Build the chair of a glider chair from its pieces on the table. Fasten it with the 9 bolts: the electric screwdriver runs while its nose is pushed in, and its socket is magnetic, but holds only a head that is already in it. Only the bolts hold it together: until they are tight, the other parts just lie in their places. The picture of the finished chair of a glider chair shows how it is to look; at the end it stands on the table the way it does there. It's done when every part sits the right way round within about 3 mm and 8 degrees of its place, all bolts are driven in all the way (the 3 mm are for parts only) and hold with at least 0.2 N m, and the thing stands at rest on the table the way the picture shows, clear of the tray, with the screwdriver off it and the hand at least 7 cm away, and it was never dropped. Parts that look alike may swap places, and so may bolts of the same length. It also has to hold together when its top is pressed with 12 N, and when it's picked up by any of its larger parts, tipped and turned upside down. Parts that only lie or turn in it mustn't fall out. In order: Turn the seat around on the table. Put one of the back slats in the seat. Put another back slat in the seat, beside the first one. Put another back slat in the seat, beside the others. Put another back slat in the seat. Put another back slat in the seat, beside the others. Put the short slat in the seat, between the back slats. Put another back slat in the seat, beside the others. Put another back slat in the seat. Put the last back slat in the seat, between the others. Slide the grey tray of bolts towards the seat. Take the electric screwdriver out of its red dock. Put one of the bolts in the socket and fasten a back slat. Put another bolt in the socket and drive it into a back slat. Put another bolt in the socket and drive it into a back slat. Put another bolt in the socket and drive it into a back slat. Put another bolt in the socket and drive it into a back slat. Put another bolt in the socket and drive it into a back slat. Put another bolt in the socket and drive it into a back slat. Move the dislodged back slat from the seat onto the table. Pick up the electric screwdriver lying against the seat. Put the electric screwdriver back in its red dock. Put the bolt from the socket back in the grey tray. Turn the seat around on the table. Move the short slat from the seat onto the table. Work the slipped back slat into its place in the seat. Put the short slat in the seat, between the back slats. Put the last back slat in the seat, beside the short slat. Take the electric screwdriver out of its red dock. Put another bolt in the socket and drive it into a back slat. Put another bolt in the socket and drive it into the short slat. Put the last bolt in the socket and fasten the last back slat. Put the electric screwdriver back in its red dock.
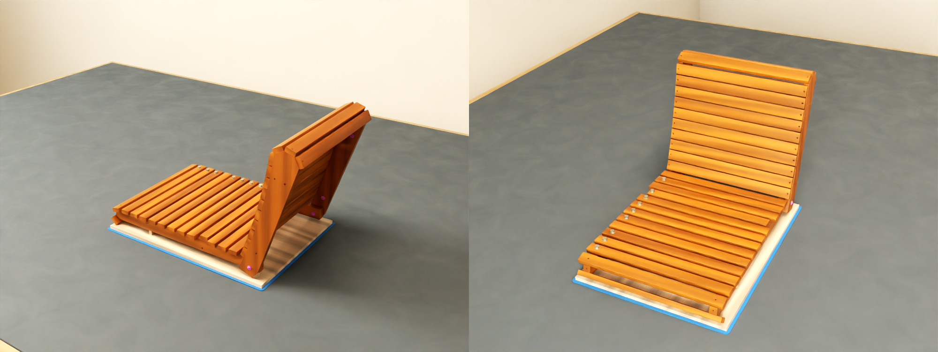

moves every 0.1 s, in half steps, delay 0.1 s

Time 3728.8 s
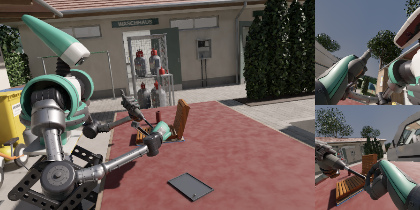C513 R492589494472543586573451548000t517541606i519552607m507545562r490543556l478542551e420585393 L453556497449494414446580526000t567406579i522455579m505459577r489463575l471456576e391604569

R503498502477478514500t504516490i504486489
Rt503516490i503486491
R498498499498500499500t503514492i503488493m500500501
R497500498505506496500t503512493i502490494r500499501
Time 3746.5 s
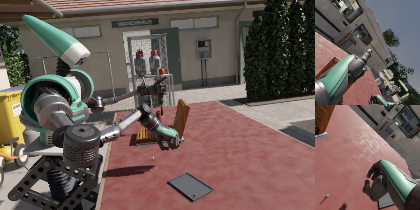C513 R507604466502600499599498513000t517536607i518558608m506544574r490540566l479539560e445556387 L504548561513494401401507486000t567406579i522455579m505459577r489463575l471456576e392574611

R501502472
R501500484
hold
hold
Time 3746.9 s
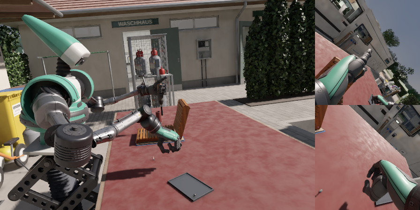C513 R507605461500600500599500512000t517536607i518558608m506544574r490540566l479539560e441554383 L504548561513494401401507486000t567406579i522455579m505459577r489463575l471456576e392574611

hold
hold
hold
hold
hold
hold
hold
hold
hold
hold
hold
R498500499
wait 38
R495500504497496498500
R487502513491492496500
R477506523486484493500
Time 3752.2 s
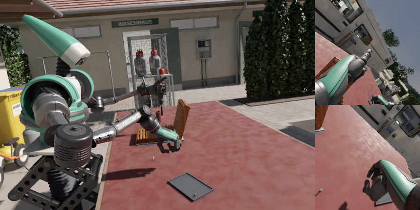C513 R507605462501600498599499514000t517536607i518558608m506544574r490540566l479539560e441554383 L504548561513494401401507486000t567406579i522455579m505459577r489463575l471456576e392574611

R468510534478478490500
R460512543470472487500t500497500i500503500
R455512550464468486500e534520539
R452512552464466486500
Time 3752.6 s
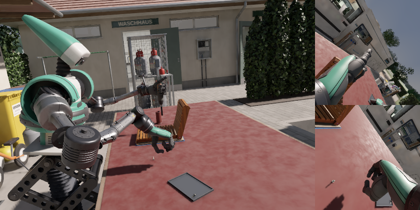C513 R500607469511597479594496533003t517534606i518560608m506544574r490540566l479539560e446558389 L504548561513494401401507486000t567406579i522455579m505459577r489463575l471456576e392574611

R453512550465468484500
R455514547467470485500
R461512541470472487500
R466516533475478491500
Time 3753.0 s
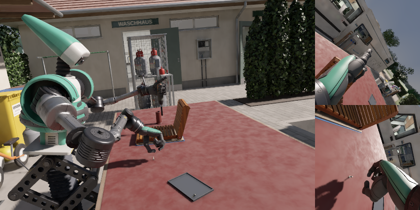C513 R492609477525589463586497551005t517533607i518561608m506544574r490540566l479539560e451562396 L504548561513494401401507486000t567406579i522455579m505459577r489463575l471456576e392574611

R474524526481482492500
R482528517487488494500
R490528508
R497520501
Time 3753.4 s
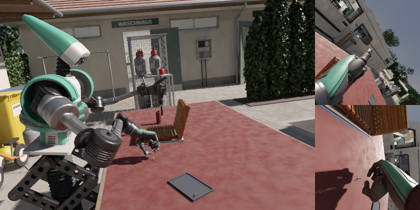C513 R488614482534583456580499561005t517533607i518561608m506544574r490540566l479539560e454566402 L504548561513494401401507486000t567406579i522455579m505459577r489463575l471456576e392574611

hold
R500502500
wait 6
R500502500
R500508500
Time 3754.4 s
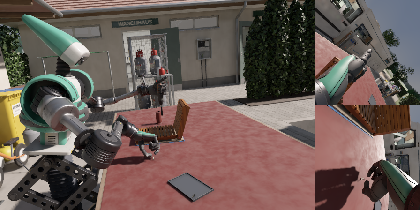C513 R488616482534583456580499561005t517533607i518561608m506544574r490540566l479539560e453567403 L504548561513494401401507486000t567406579i522455579m505459577r489463575l471456576e392574611

R499512502e503498502
R499512502
R500508500
R498508499
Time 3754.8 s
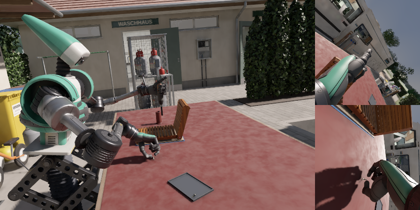C513 R488618482534583456580499561005t517533607i518561608m506544574r490540566l479539560e454567403 L504548561513494401401507486000t567406579i522455579m505459577r489463575l471456576e392574611

hold
R500502500
R500500500
Rt500505500i500495500
hold
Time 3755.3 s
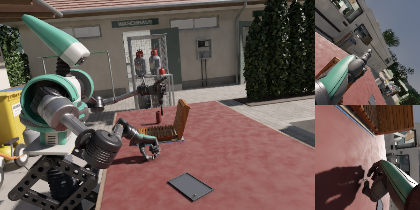C513 R488619482534583456580499561005t517533607i518561608m506544574r490540566l479539560e453567403 L504548561513494401401507486000t567406579i522455579m505459577r489463575l471456576e392574611

Ri500495500
Ri501495500
Ri501495500
Rt500501500i501495500
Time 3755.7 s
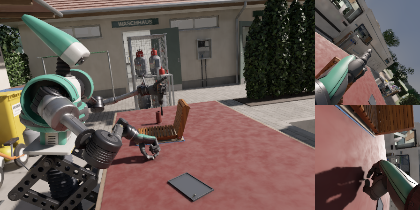C513 R488619482534583456580499561000t517538607i519556608m506544574r490540566l479539560e453567403 L504548561513494401401507486000t567406579i522455579m505459577r489463575l471456576e392574611

Rt500502500
Rt500504500
R500498500i500499499
R498494499t500501499i500497498m500500499
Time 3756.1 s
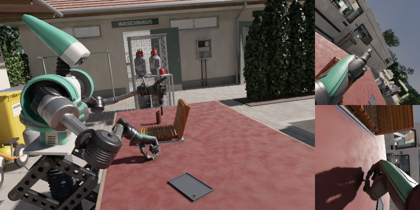C513 R488619482534583456580499561000t517539607i519552609m506544574r490540566l479539560e453567403 L504548561513494401401507486000t567406579i522455579m505459577r489463575l471456576e392574611

R498486499t501503497i501494496m500500497r500500498l500500498
R498480499t501505496i501492495r500500497l501500497
R500482500m500500497
R500490500m500500497r500500497l501501497
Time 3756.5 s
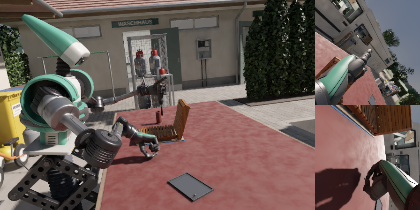C513 R488617482534583456580499561000t517539607i519551608m506544572r490540564l479539558e454567403 L504548561513494401401507486000t567406579i522455579m505459577r489463575l471456576e392574611

Rm500500497r500500497
Rm500500497l500500498
Rm500500497r500500497l500500498
Rm500500497l500500498
Rm500500497r500501497l500501498
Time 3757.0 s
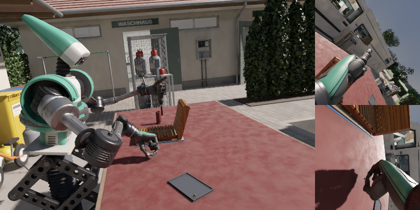C513 R488616482534583456580499561000t518539607i519551608m507544568r490540560l479540555e454567403 L504548561513494401401507486000t567406579i522455579m505459577r489463575l471456576e392574611

Rm500500497l500501498
Rr500501498
Rm500501498r500501498
R498498499l500501499
Rr500501499
Rr499502499
hold
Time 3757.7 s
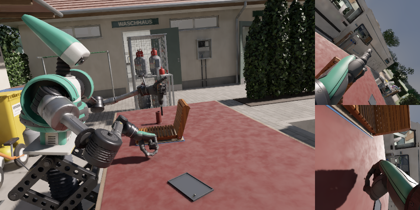C513 R488616482534583456580499561000t518539607i519551608m507545563r490543556l478542551e454566403 L504548561513494401401507486000t567406579i522455579m505459577r489463575l471456576e392574611

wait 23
Rt500506496
hold
hold
hold
hold
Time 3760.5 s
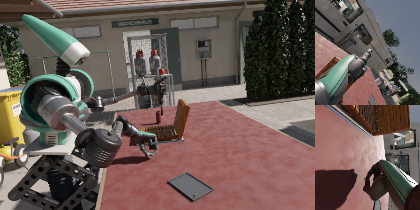C513 R488616482534583456580499561000t517539606i519551608m507545563r490543556l478542551e454566403 L504548561513494401401507486000t567406579i522455579m505459577r489463575l471456576e392574611

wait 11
R500496500501498503500t501509495i502491494r500500501 L497496498501500498500
R500482500502498504500t502515491i503486490m500500501l500500501 L488496490498502496500
R499468502505500510500t502518488i504483487 L477496477495506492500
R501464503512502522500 L466498464492508490500e486528481
R501468506519500534500t502518488m500500499r500500499l501500499 L459496457490510486500
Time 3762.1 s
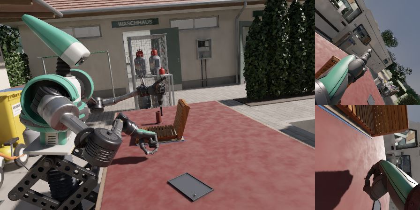C513 R488613482532585458579501561000t517539606i519551608m507545564r490543557l478542552e454565402 L502547559512492401401509488000t567406579i522455579m505459577r489463575l471456576e390576609

R500474507525500545500 L450496446485514483500r500500496
R500476507529500550500 L440494439484516480500e479552452
R499478509532500554500 L434496433483518479500
R499478509533500555500 L434494433484518477500
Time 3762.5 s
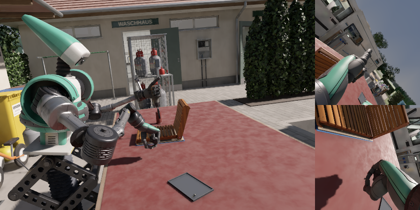C513 R487607485502597474577515563000t517539606i519551608m507545563r490543556l478542551e453560397 L490546548500480402402520495000t567406579i522455578m505459577r489463574l471456576e385588599

R501480510532500557500 L434494433481518478500r500500495e480548439
R502482508532500557500 L432494432481518478500e482550426
R501482510533500555500 L433494430481518478500
R501482510533500555500 L436492430484518477500
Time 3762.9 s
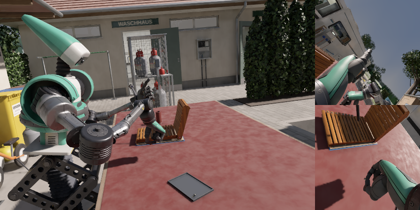C513 R486604487469595493569528567000t517539606i519551608m507545563r490543556l478542551e452560395 L478545536487469406406533502000t567405579i522455578m505459576r489463574l471456576e382595589

R500484512530500556500 L437492432484518477500m500499495
R498486511530500556500 L441494437484518480500
R496488509528500552500e503518517 L445494442484516480500
R497490508527500546500 L452496445488514482500i500500496
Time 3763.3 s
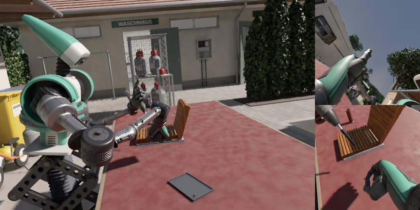C513 R484600490436576512556536574000t517539606i519551608m507545563r490543556l478542551e452563398 L465544523471461412412547508000t567405579i522455578m505460576r489463574l471457576e379602575

R499492509523500541500 L462502449488512485500
R497494508521500538500 L476512453492508487500
R497494508518500531500 L489520462495506492500
R498494506515500524500 L501524472
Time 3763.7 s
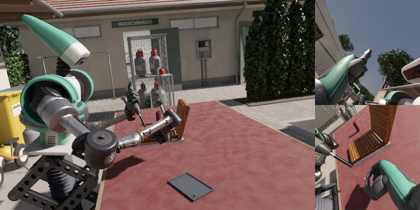C513 R483597492417551522545538581000t517539606i519551608m507545563r490543556l478542551e453567402 L456544513460457419418556510000t566405579i522455578m505460576r489463574l471457576e377604566

R498494503511500519500 L508522481
R498496503507500514500i504483486 L506516487499500497500
hold
R500500500501500503500 L499502497
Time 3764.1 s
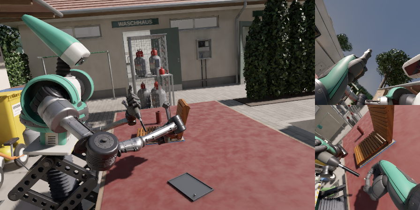C513 R483596493411536526540537584000t517539606i519551608m507545563r490543556l478542551e453570405 L457549508459457420419557511000t566405579i522455578m505460576r489463574l471457576e378605563

R498500499
Rt503518488
hold
hold
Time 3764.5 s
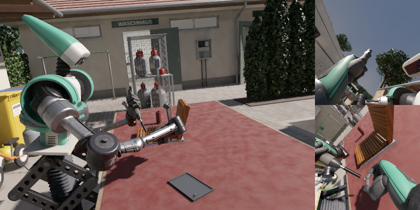C513 R483596493410535526539538584000t517539606i519551608m507545563r490543556l478542551e453570405 L457549508458457420419558511000t566405579i522455578m505460576r489463574l471457576e379605562

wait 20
R500500500501502498500
R497498501503508495500
R494498498508516491500
R494498498510520488500
R495498497512522486500
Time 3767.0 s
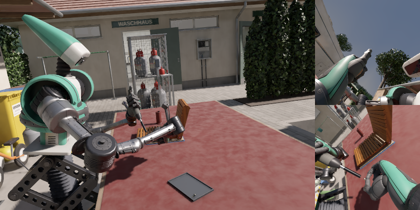C513 R482596494413537532545534583000t517539606i519551608m507545563r490543556l478542551e450570402 L457549508459457420419558511000t566405579i522455578m505460576r489463574l471457576e379605562

R497496498511524483500t504518488
R496498499512526482500
R496496499514526483500
R496498499514528483500
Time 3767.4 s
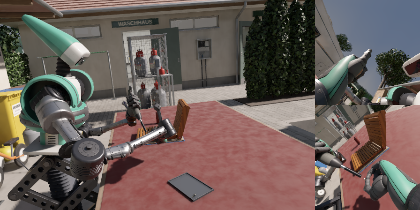C513 R482596494424543548561522576000t517539606i519551608m507545563r490543556l478542551e443570394 L457549508458457420419558511000t566405579i522455578m505460576r489463574l471457576e379605562

R496498499515528481500
R494498498515528481500e456486462
R494496498515528481500
R496496499514528483500
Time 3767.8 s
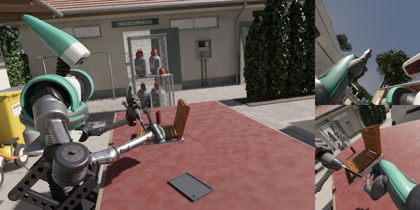C513 R482595494441547565576506565000t517539606i519551608m507545563r490543556l478542551e434569386 L457549508458457420419558511000t566405579i522455578m505460576r489463574l471457576e379605562

R496500499514526483500
R496502499512526482500
R496500499511524483500
R496498499512522486500
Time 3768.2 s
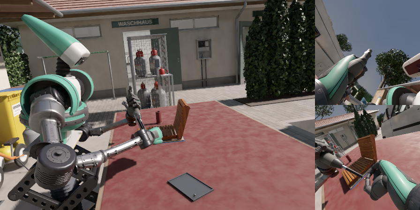C513 R482595495460547579586491549000t517539606i519551608m507545563r490543556l478542551e426567381 L457549508458457420419558511000t566405579i522455578m505460576r489463574l471457576e378605562

R497500501512520486500
R497502501508518488500
R497500501504510493500
hold
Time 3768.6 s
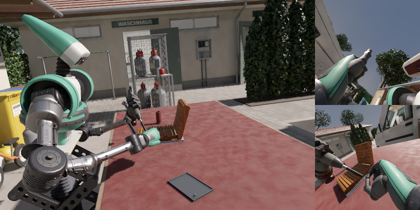C513 R482595495476544587591479536000t517539606i519551608m507545563r490543556l478542551e420568379 L457549508458457420419558511000t566405579i522455578m505460576r489463574l471457576e378605562

L500498500
hold
hold
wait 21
R501498503503494492500t504517489
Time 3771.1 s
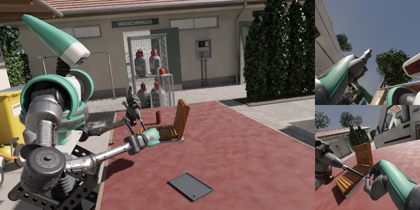C513 R482595495478544587591478534000t517539606i519551608m507545563r490543556l478542551e420568379 L457549508458457420419558511000t566405579i522455578m505460576r489463574l471457576e379605562

R501496506505484482500
R501494506508478474500
R502494504508476469500
R501494503506482476500
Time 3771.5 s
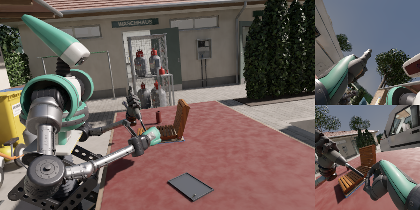C513 R482594496474544586583465543000t517539606i519551608m507545563r490543556l478542551e417576383 L457549508459457420419558511000t566405579i522455578m505460576r489463574l471457576e379605562

R498494503
R496496502
R496496502
R499496502500500500500
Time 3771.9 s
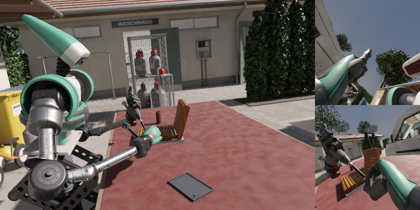C513 R482594496473544585578458547000t517539606i519551608m507545563r490543556l478542551e415581387 L457549508458457420419558511000t566405579i522455578m505460576r489463574l471457576e379605562

hold
R502498501
R503498502
R503498502
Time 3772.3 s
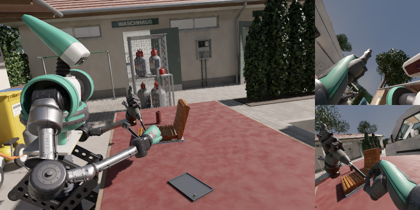C513 R482593496473544585578458547000t517539606i519551608m507545563r490543556l478542551e416581387 L457549508459457420419558511000t566405579i522455578m505460576r489463574l471457576e379605562

R503496502
R502496501498506506500
R500498500495514518500
R496502499493522529500
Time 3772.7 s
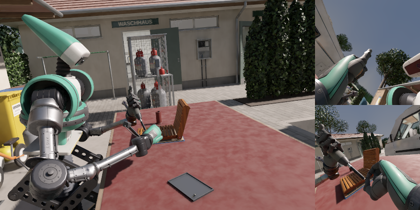C513 R483593497473544586580460545000t517539606i519551608m507545563r490543556l478542551e416581387 L457549508459457420419558511000t566405579i522455578m505460576r489463574l471457576e379605563

R494502498494524532500
R492500497496520524500
hold
R496500499
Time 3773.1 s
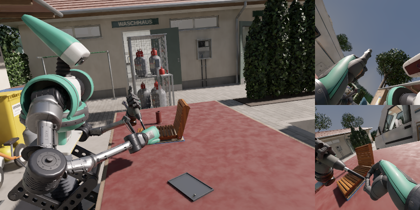C513 R482593496478543588591477534000t517539606i519551608m507545563r490543556l478542551e420570380 L457549508459457420419558511000t566405579i522455578m505460576r489463574l471457576e378605563

hold
hold
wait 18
R498498499499498502500
R497498501495488508500e522486500
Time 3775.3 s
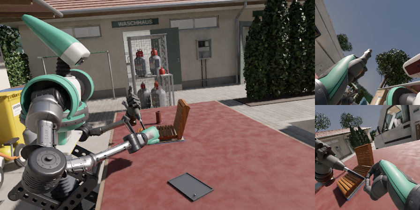C513 R482593496478542588591478534000t517539606i519551608m507545563r490543556l478542551e420569379 L457549508459457420419557511000t566405579i522455578m505460576r489463574l471457576e378605563

R498498503489478517500
R501498503485470519500
R501498503485472519500
R499498502493486510500
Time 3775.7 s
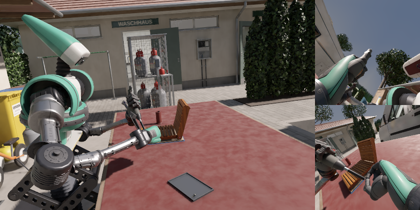C513 R481594496460545580587490549000t517539606i519551608m507545563r490543556l478542551e425567380 L457549508459457420419557511000t566405579i522455578m505460576r489463574l471457576e378605563

R497498501500500500500
R496498499498496503500
R499496502491482511500
R502498504486474517500
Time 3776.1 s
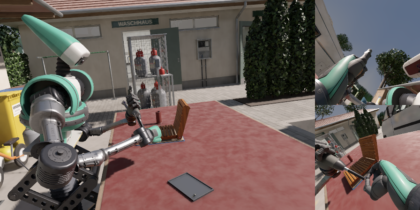C513 R481593496454546576584496554000t517539606i519551608m507545563r490543556l478542551e428567382 L457549508459457420419557511000t566405579i522455578m505460576r489463574l471457576e378605563

R502498504486474517500
R500498500495488508500
R498496499502504497500i504483486
R496498499t505518489
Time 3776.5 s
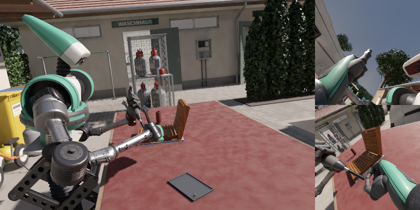C513 R481593496441545566577506564000t517539606i519551608m507545563r490543556l478542551e434569386 L457549508459457420419557511000t566405579i522455578m505460576r489463574l471457576e378605563

hold
hold
hold
hold
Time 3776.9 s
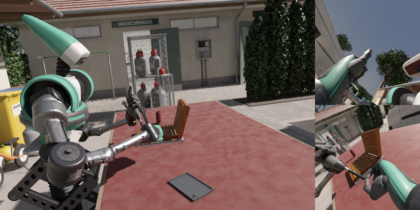C513 R481593496444546569578504562000t518539607i519551608m507545563r490543556l478542551e433568385 L457549508459457420419557511000t566405579i522455578m505460576r489464574l471457576e378605563

hold
hold
hold
hold
hold
hold
Rt503518488
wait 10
R498498499502504497500
R498498499503508495500
R497498501503508495500
R497498501
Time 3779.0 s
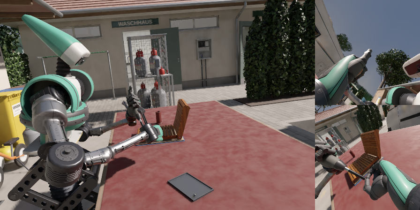C513 R481593496446546571580502560000t518539607i519551608m507545563r490543556l478542551e432568384 L457549508459457420419557511000t566405579i522455578m505460576r489464574l471457576e378605562

R498500499499498502500
R500502500497492505500
R501502498
R501502498
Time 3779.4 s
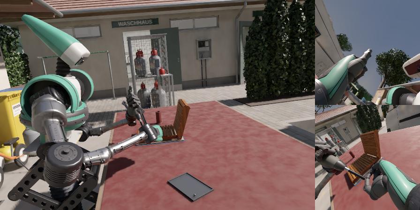C513 R481593496446546570580502560000t518539607i519551608m507545563r490543556l478542551e432568384 L457549508459457420419557511000t566405579i522455578m505460576r489464574l471457576e378605562

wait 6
Lm501499495
hold
hold
hold
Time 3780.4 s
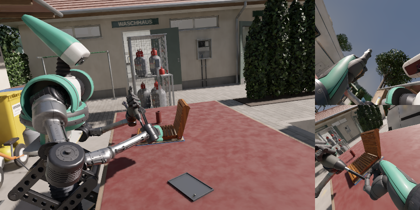C513 R481594496444546569579503561000t518539607i519551608m507545563r490543556l478542551e432568384 L457549508458456420419557511000t566405579i522455578m505460576r489464574l471457576e379605562

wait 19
R500500500
hold
R499498502t502518488
hold
R499498502
R499500502t502515490i504485489
Rt501507496i502493496
Rt500499500i500501500
hold
